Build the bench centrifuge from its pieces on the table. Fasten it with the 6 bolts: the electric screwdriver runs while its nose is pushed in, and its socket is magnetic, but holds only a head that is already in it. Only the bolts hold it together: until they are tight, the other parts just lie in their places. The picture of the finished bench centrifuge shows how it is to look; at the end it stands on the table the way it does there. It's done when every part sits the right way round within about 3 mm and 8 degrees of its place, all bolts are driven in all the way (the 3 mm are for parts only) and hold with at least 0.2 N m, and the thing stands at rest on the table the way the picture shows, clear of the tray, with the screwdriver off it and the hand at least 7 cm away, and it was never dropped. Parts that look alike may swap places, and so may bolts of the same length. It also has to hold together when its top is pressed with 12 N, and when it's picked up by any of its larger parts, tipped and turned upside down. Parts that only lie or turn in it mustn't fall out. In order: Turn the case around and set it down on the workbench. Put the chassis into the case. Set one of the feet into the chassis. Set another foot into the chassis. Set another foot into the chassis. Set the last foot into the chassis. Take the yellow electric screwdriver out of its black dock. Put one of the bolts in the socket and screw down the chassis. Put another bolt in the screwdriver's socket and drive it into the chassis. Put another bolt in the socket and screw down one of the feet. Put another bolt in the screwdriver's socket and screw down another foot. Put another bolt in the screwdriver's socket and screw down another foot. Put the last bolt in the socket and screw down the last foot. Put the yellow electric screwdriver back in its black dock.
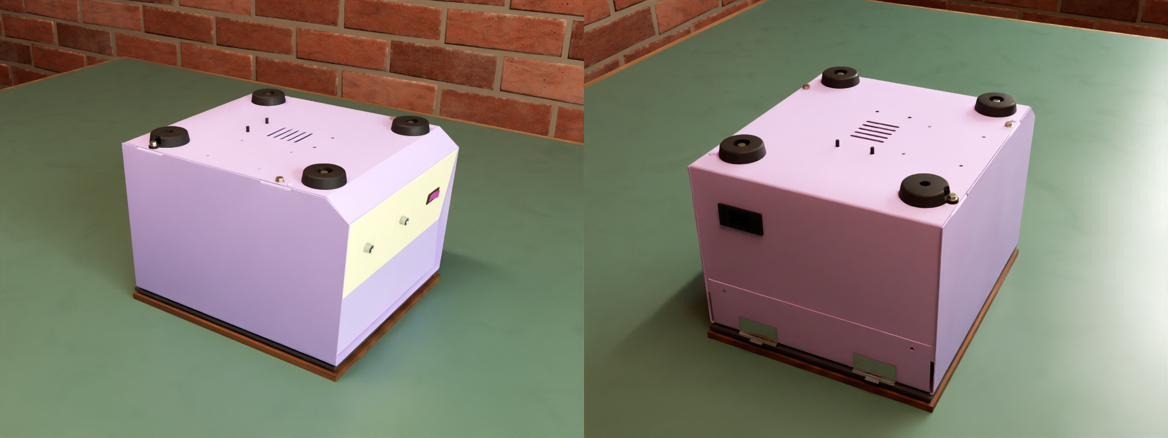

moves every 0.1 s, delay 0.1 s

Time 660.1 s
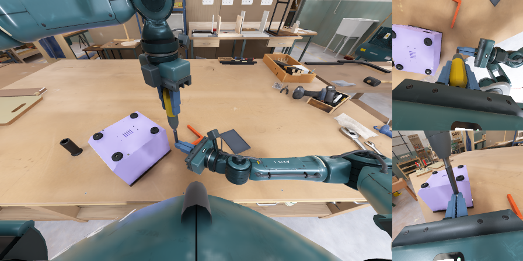C546 R482595321418521553555501584002e602576288 L482557322500600500578500437029e411510299 E500546

L500500500500529500500
L500501500500544500500e500508504
L500501500500549500500
L500500500500549500500
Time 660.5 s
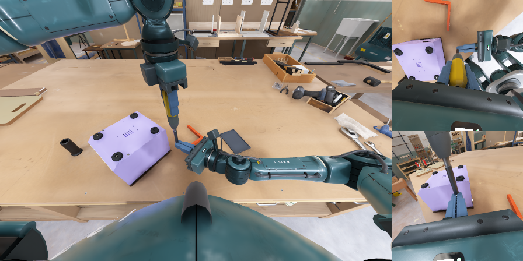C546 R482595321418521554555500584001e602576288 L482557322500600501550501413029e411513300 E500546

L500500500500549500500e501509503
L500500500500549500500
L500500499500550500500
L500500499500541500500
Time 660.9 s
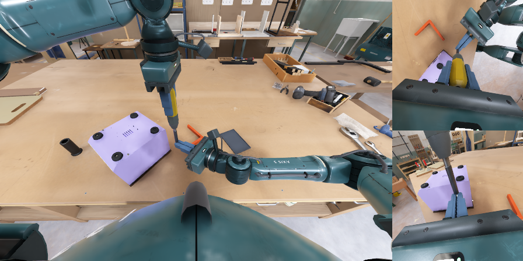C546 R482594321418521554555500584002e602576288 L483557323500600501480501402029e412516302 E500546

L501501499500521500500
L501502500
hold
L500501500
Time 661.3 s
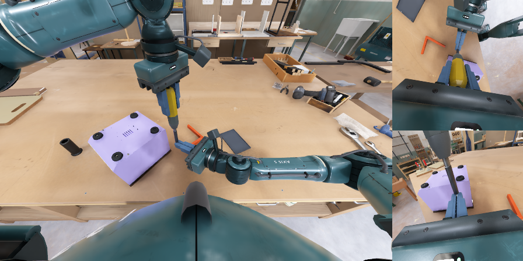C546 R482594321418521554555500584001e602576288 L483557323500600501445501416029e412519303 E500546

hold
hold
hold
hold
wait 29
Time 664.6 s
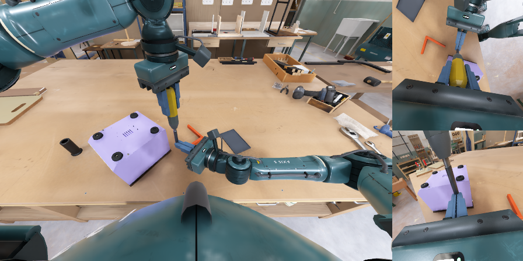C546 R482594321418521554555500584001e602576288 L483557323500600501445501416029e412519303 E500546

hold
hold
hold
R500499500500500500514
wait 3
R502501499 L500498500
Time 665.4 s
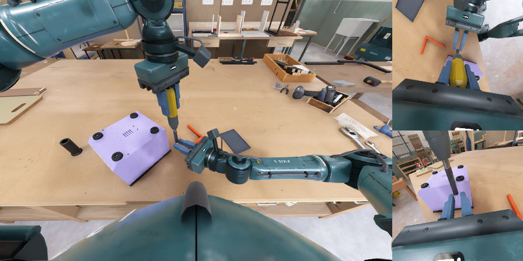C546 R482594321418521553555500584015e602575288 L483558322500600501445500416029e412519303 E500546

R505500497 L500496500
R512495498501500501500 L499493501e500494498
R522487504503499504500 L497489502
R530479511504498505500 L491489507e495491495
